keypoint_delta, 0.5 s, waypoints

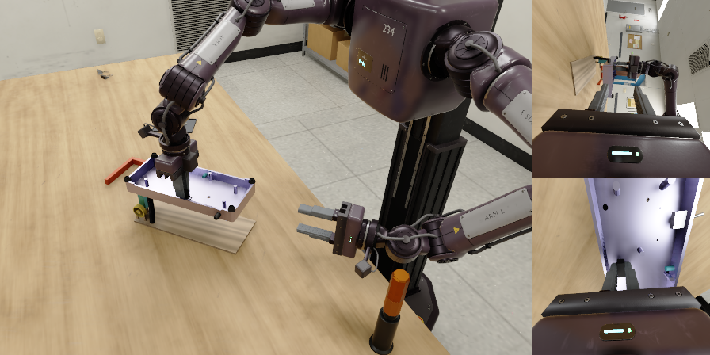R -205 646 803, 0 100 0, 39 0 92, 13. L 81 612 664, -94 0 35, 0 -100 0, 46. Base. Camera 782, 0 60 80, 100 0 0

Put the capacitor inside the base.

R501506502507500512497500488 L500500499499500501499500501 B500500500
